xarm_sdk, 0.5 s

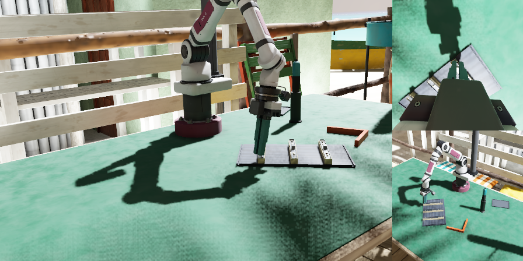R 400 -91 41, -1 -19 -98, -100 1 1, 5. Camera 1165 -850 396, -78 56 -26, 60 80 -5
arm.set_servo_cartesian([400.2, -90.6, 41.3, 179.5, -11.0, -90.2])
arm.set_gripper_position(53)

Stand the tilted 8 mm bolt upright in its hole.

arm.set_servo_cartesian([400.2, -89.5, 42.3, 179.6, -15.8, -90.2])
arm.set_gripper_position(68)
